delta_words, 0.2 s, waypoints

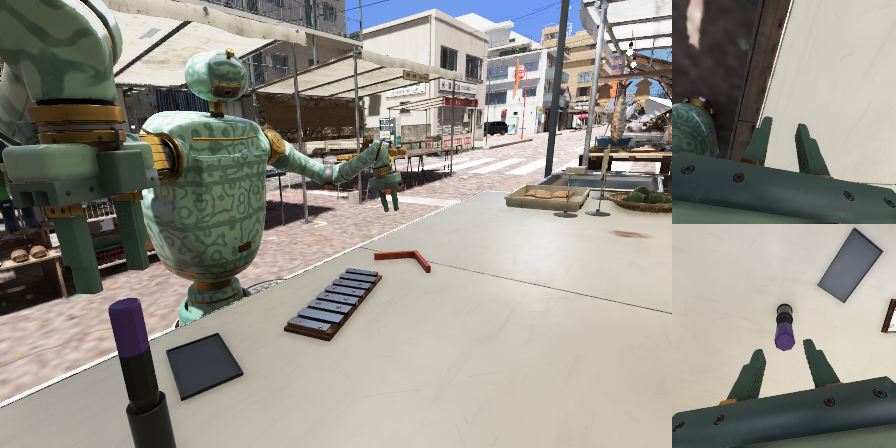R -226 117 320, 0 100 -1, 22 1 97, 48. L 188 273 1240, 19 98 -8, 79 -20 -58, 30. Base. Camera 374, -1 25 97, 100 5 0

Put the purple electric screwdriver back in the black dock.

R up 10 tipaway 0 L up 1 away 1 B500500501
